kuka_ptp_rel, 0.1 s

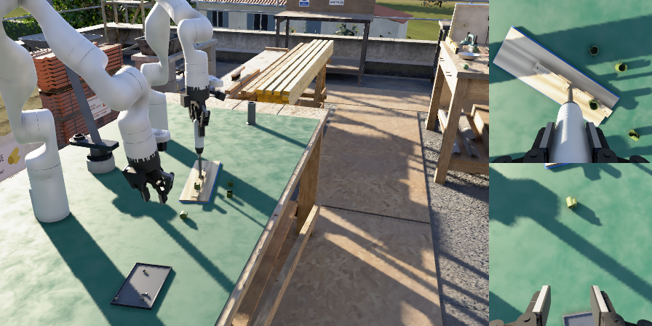R joints -50 31 -46 108 9 52 92, 440 -372 161, 0 26 -97, 100 0 0, 41. L joints 50 28 10 88 -5 64 -87, 407 -3 210, 0 0 -100, 74 -68 0, 32. Camera 958 -1223 702, -28 86 -42, 95 31 1

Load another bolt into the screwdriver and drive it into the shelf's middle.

L: PTP_REL {A1 -0.02, A2 0.15, A3 -0.02, A4 0.22, A5 -0.03, A6 -0.37, A7 0.03}
L: GRIP(0.0)
